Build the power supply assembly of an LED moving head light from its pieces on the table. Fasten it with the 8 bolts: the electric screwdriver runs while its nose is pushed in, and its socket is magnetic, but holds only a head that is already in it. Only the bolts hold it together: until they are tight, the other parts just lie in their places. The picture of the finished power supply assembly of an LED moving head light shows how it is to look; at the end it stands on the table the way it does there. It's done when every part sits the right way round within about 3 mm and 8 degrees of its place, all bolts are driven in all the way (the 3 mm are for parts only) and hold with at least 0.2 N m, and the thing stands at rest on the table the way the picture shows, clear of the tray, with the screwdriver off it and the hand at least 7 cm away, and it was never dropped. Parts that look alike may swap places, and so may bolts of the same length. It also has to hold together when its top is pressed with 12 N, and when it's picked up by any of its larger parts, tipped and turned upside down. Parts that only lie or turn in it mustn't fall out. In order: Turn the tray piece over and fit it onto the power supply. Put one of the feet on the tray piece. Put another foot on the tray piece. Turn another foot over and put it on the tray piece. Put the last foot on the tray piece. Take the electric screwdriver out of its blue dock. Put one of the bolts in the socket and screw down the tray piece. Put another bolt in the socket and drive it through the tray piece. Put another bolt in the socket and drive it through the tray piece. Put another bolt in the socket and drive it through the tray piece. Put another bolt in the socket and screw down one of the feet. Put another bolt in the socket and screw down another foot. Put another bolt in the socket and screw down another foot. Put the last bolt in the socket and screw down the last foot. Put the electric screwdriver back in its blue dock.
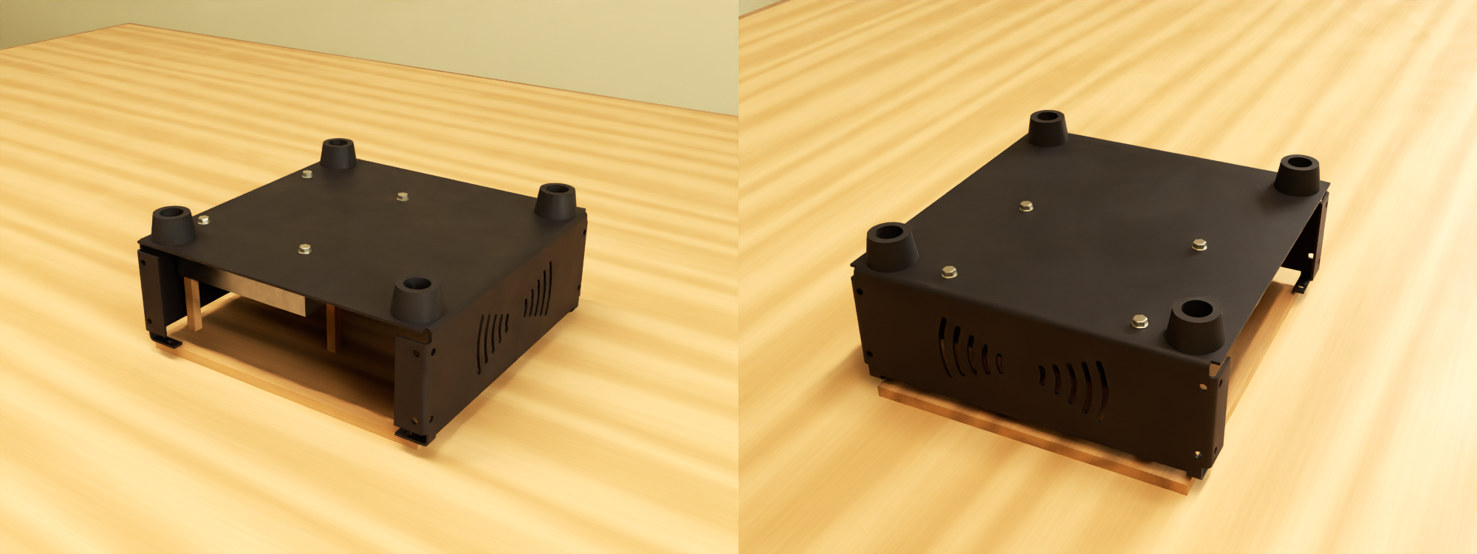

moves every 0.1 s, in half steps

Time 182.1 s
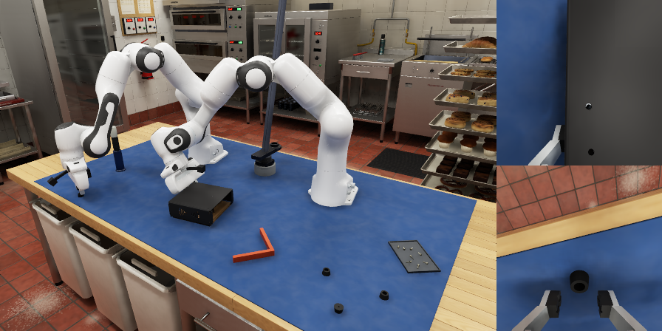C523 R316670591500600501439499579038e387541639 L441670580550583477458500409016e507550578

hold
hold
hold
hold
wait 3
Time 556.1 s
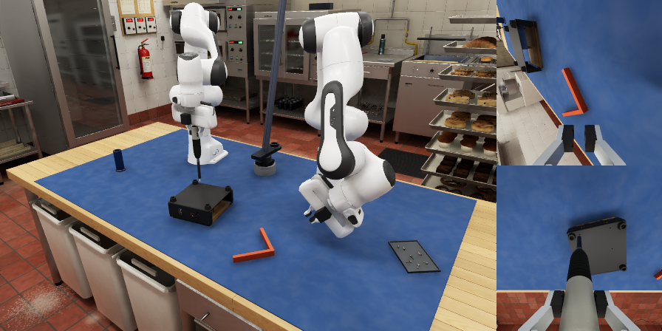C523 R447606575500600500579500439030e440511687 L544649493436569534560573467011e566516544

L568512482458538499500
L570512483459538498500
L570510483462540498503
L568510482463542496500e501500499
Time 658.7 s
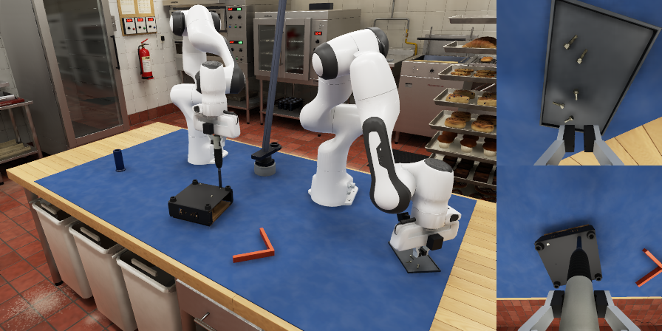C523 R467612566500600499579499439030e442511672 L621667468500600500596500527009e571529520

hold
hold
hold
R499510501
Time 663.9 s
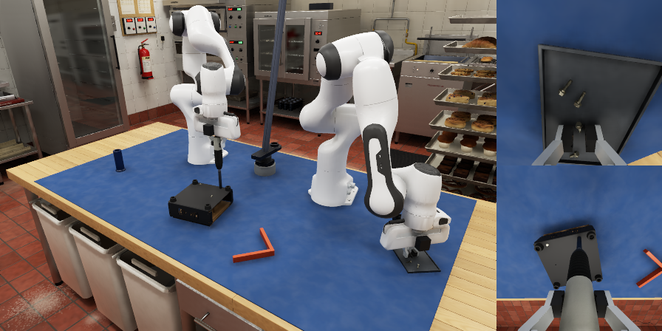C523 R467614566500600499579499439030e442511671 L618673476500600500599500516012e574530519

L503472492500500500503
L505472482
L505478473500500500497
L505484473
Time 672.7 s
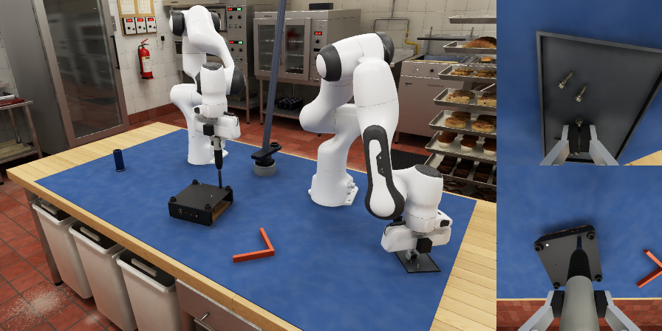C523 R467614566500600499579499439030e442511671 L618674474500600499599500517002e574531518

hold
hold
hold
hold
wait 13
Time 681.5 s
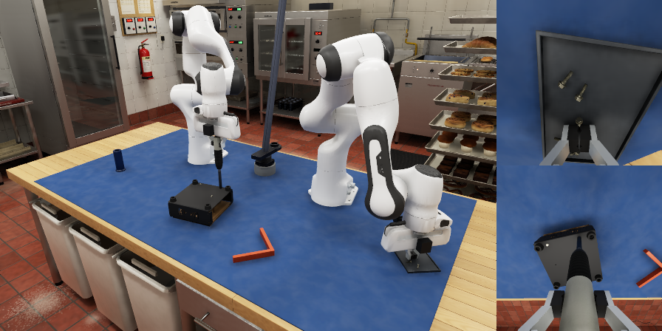C523 R467614566500600499579499439030e442511671 L618674474500600499599500517002e574531518

hold
hold
hold
hold
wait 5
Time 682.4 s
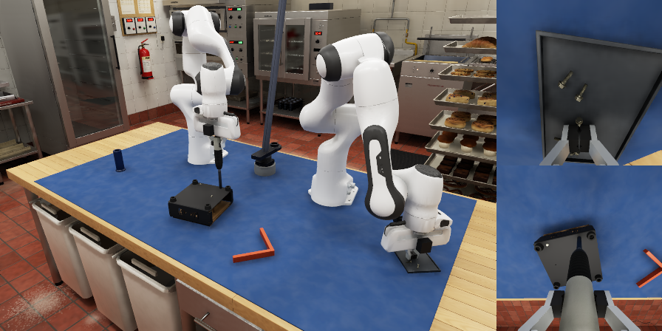C523 R467614566500600499579499439030e442511671 L618674474500600499599500517002e574531518

hold
hold
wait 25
L500500500500500500514
L500500500500500500506
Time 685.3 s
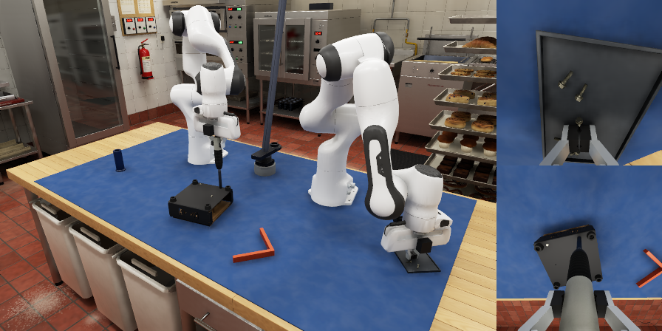C523 R467614566500600499579499439030e442511671 L618674474500600499599500517006e574531518

hold
hold
hold
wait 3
L501502501
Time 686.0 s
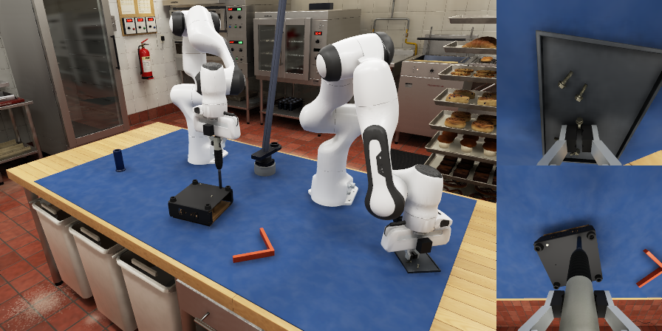C523 R467614566500600499579499439030e442511671 L618674474500600499599500516005e574531518

hold
L500502500
hold
L500500500500500500495
hold
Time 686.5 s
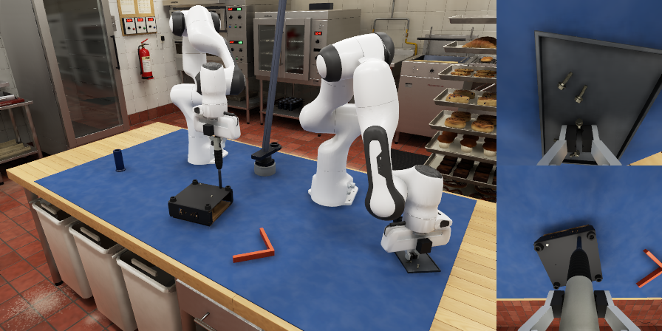C523 R467614566500600499579499439030e442511671 L618675474500600499599500516003e574531517

hold
hold
hold
hold
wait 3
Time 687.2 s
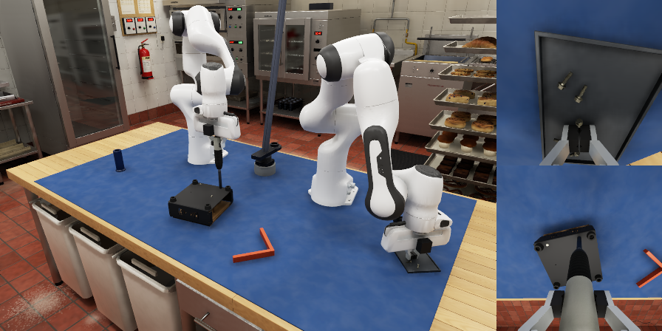C523 R467614566500600499579499439030e442511671 L618674474500600499599500516002e574531517

hold
hold
hold
hold
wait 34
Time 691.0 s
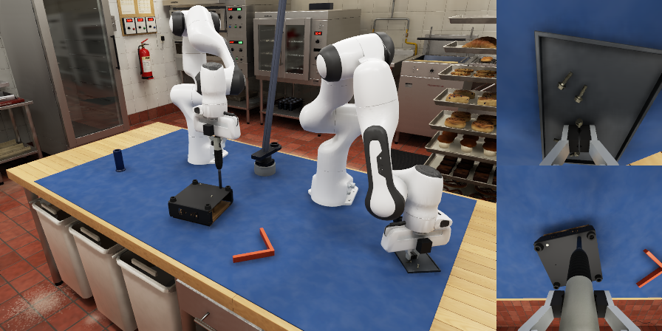C523 R467614566500600499579499439030e442511671 L618674474500600499599500516002e574531517

hold
hold
hold
hold
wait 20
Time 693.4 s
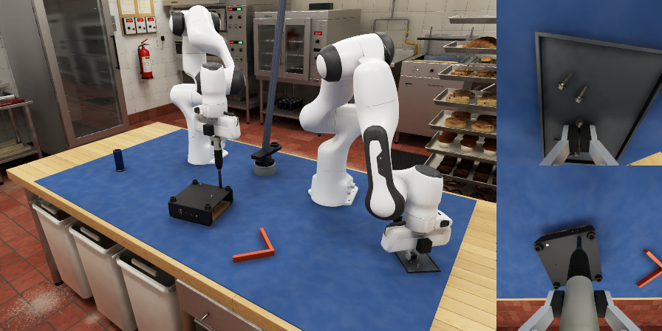C523 R467614566500600499579499439030e442511671 L618674474500600499599500516002e574531517

L497492500
L494478503501498501500
L473470506504494507500e481476529
L447472514508490514500
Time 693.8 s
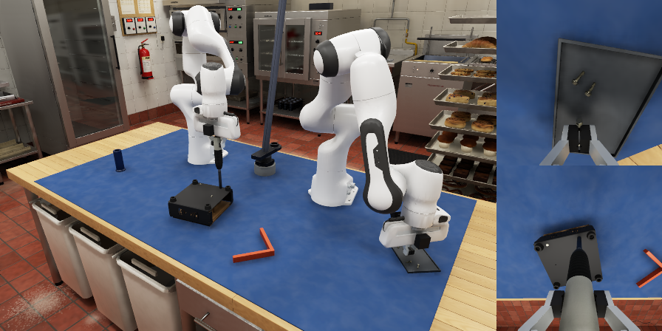C523 R467614566500600499579499439030e442511671 L614670475496600501598504520002e572528521

L422476522514486520500
L409478529516484523500
L403480529516482523500
L402480530518482524500
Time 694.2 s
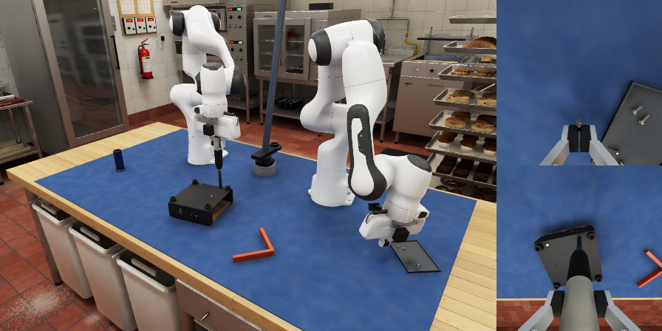C523 R467614566500600499579499439030e442511671 L596666480480598510593516533002e570522530

R498498504 L402478530519484526500
R498480504 L400478529521484525500
R499464501 L400478526521484522500
R497452494 L400478526521484522500
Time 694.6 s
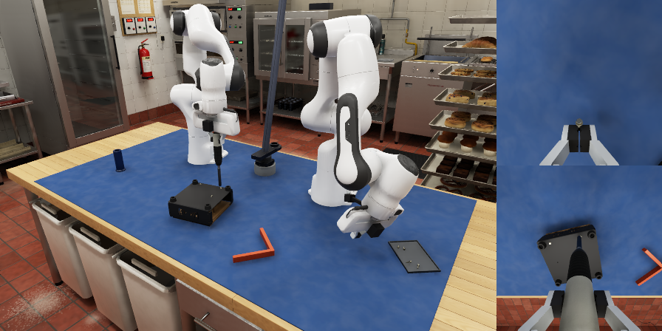C523 R467609566500600500579500439030e443511673 L575661486463591520585524547002e570518537

R499450479 L400478526521484525500
R501458463 L403476526522484523500
R501466452 L402474525524486522500
R500472448 L400474523524486522500
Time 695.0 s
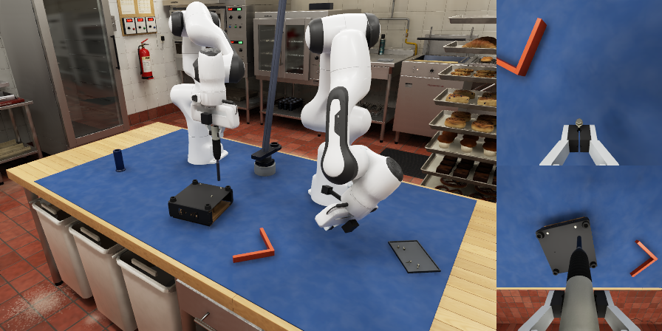C523 R467600558500600500579500439030e442511670 L554656491447580528575528560002e570516541

R500472445 L402474522524486522500
R499472443 L405476522524486522500
R499472443 L403476526526488522500
R498476446 L403478529528488520500
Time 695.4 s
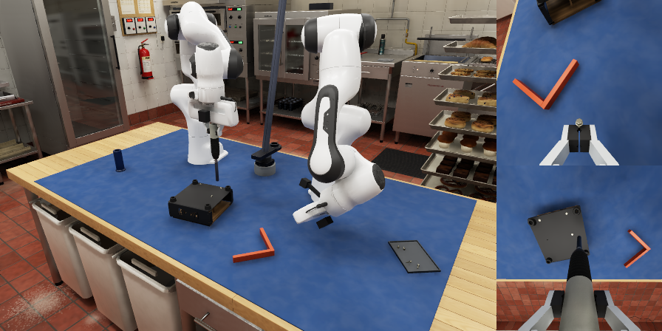C523 R467595546500600500579500439030e439513661 L534651497433566535564526572002e567516542

R500476448 L403476529528488520500
R498474446 L403474529526488519500
R500472445499500501500 L403476526526490519500
R501474443 L403476523528492520500
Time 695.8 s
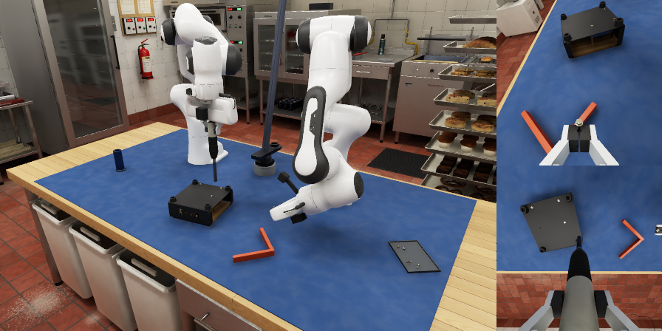C523 R467590535499600500579501439030e436516651 L513646502423549541555518582002e563517541

R501476443 L402478525528492520500
R500476445 L403476526528492520500
R506476445 L402476527529492519500
R514480445 L402476525529494519500
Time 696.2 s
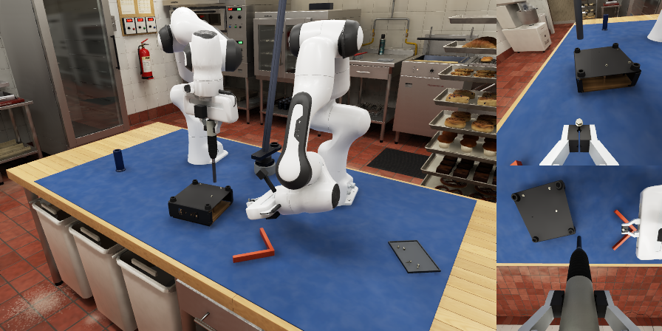C523 R468585523499600500579501439030e435522640 L493641508415529545549507587002e556520538

R525488448 L409480526525496515500
R535494453 L422486525520496512500
R540500464 L439492523511496509500
R533502477 L457496516
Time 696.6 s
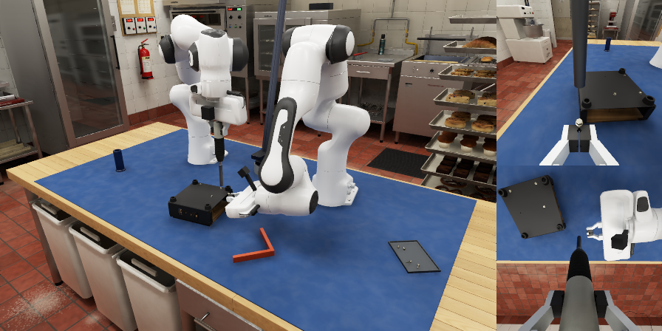C523 R475584514499600500579501439030e437529629 L478639513413517546547500588002e550523536

R522502488 L474498508
hold
L499500501
hold
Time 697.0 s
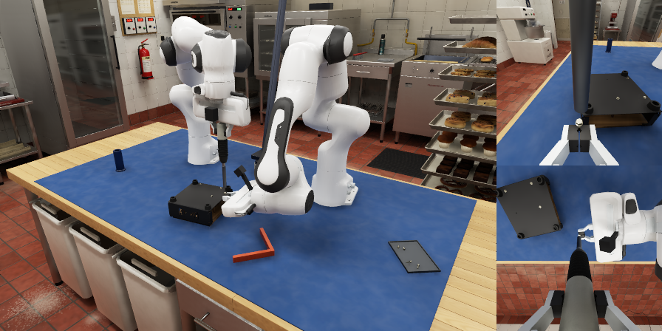C523 R477585513499600500579501439030e438531627 L476638513413517545546501589002e549523537

hold
R500498500
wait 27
R500504500
R499512499
R497518497
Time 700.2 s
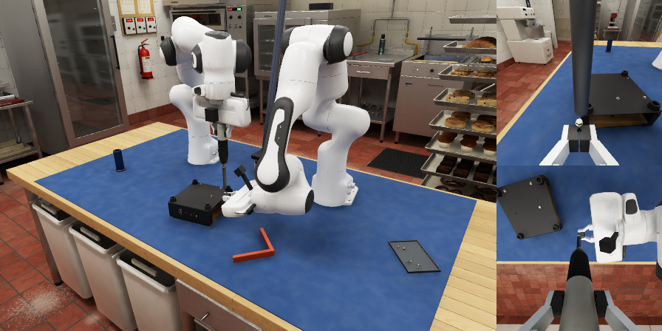C523 R477586513499600500579501439030e438531627 L476638513413517545546501589002e549523537

R497518497
R499514499
R500512500
R500510500
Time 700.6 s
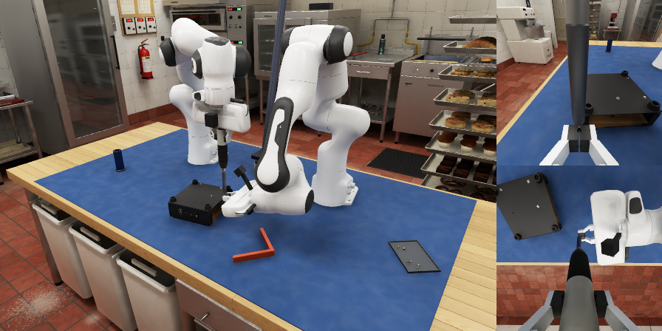C523 R476589513499600500579500439030e437532627 L476639513413517545546501589002e549523537

R500508500
R501506499500510500500
R501502499500524500500
R501502499500534500500
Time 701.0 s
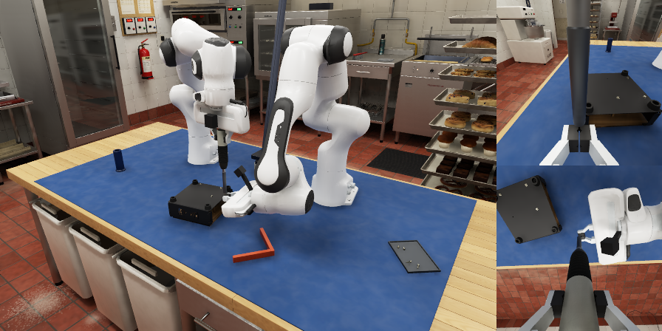C523 R476590513499600500574501432030e438532627 L476639513413517545546501589002e549523537

R503502500500536500500
R503502503500534500500
R498502504499534499500
R496498504499536499500
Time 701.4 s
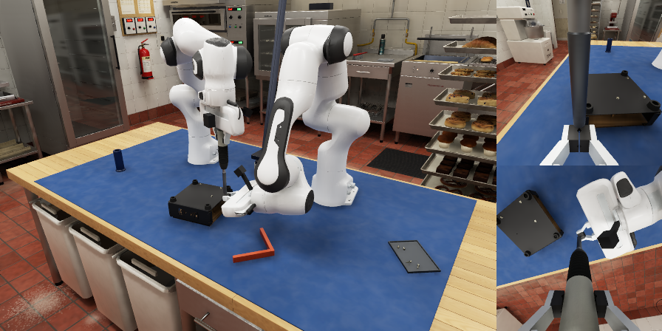C523 R476590513499600500553500415030e439531627 L476639513413517546546501589001e549523537

R496498498500536500500
R499500496503534500500
R503500494501534501500
R504500499499534501500
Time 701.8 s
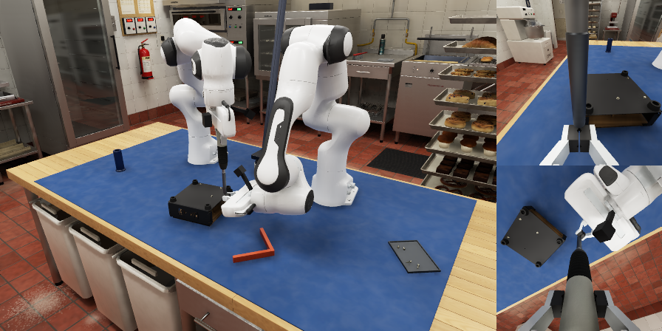C523 R476590513499600501529501404030e439532627 L476639513413517545546501589002e549523537

R504500502499534501500
R501500504499536499500
R498500504500536500500
R497500503501534499500
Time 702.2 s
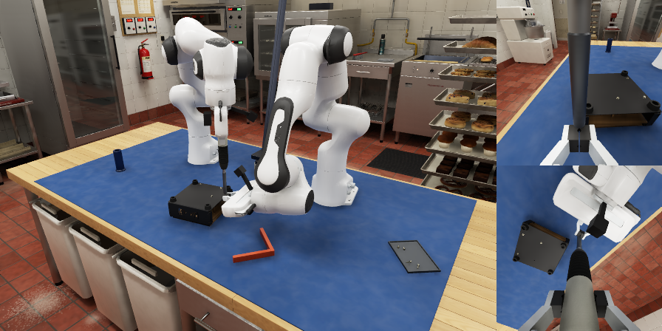C523 R477590513498600500503500400030e440531628 L476638513413517546546501589001e549523537

R496500498501534499500
R499500499501536499500
R503500500501536501500
R504502502500544500500
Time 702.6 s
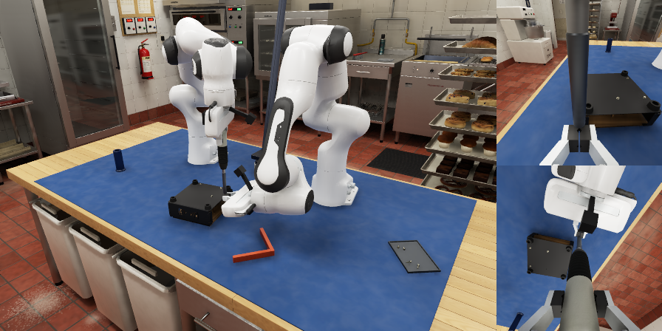C523 R476590513499600501476500403030e441531627 L476638513413517546546501589001e549523537

R501502501500560500500
R500500500500570500500
R500500500500574500500
R500500500500554500500
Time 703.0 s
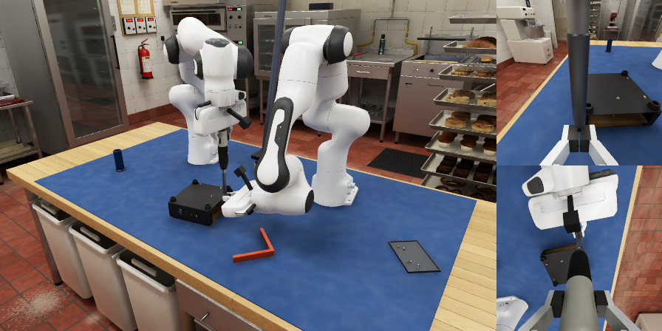C523 R476590513499600501433500426030e442531628 L476639513413517546546501589001e549523537

R500500500500524500500
hold
hold
hold
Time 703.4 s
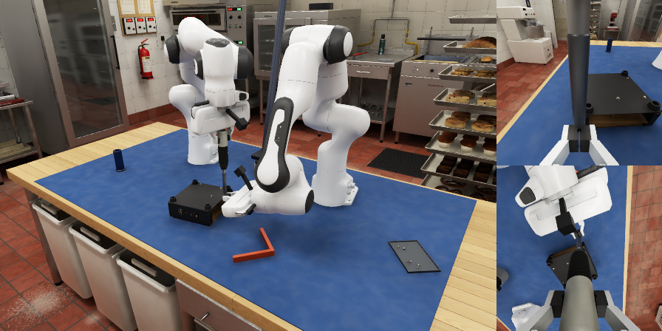C523 R477590513499600501425500433030e443531628 L476639513413517545546501589002e549523537

hold
hold
Re492500497
hold
hold
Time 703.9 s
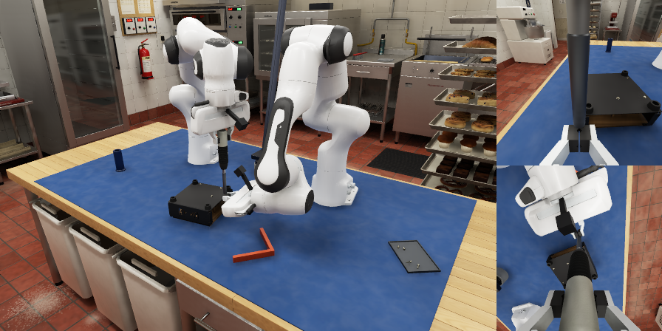C523 R476590513499600501425500433030e442531628 L476639513413517545546501589002e549523537

hold
hold
hold
hold
L500498500
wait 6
L500500500501500501514
L500500500501500501511
hold
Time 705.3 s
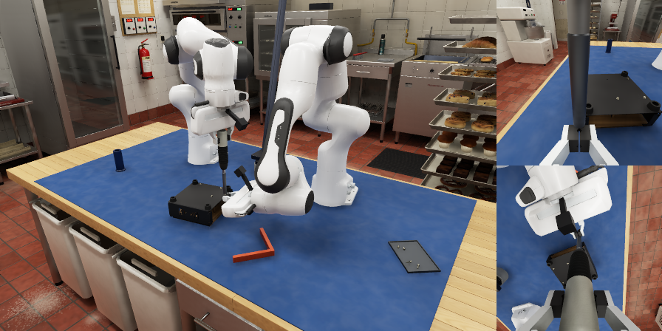C523 R477590513499600501425500433030e442531628 L476639513413516546546500589006e549523537

hold
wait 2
R500496500
R500486500
R497474503 L501500499
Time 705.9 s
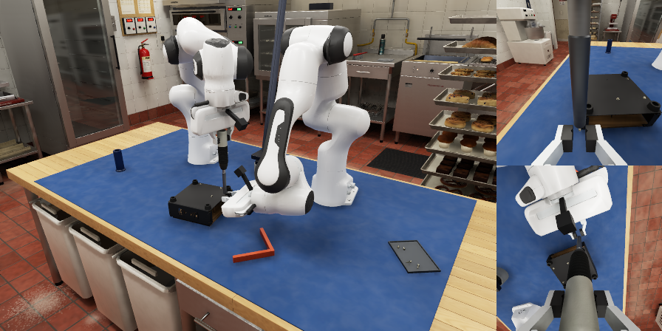C523 R476590513499600501425500433030e442531628 L476638513412516546546500589013e549523537

R487476518 L514500492
R471490536 L530502482
R455506554 L553504474502500493500
R446516565 L573508472505498487500
